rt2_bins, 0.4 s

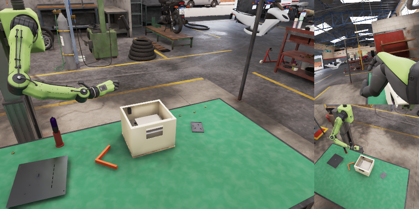R 479 -344 295, 56 66 -49, 80 -30 52, 19, tips 17 23 106, 17 70 108, 6 44 75, -10 40 66. Base. Camera 268 -1534 846, 33 80 -49, 92 -38 1

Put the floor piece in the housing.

0 129 116 121 128 131 126 205 128 128 128 128 128 128 128 128 128 128 128 128 126 128 117
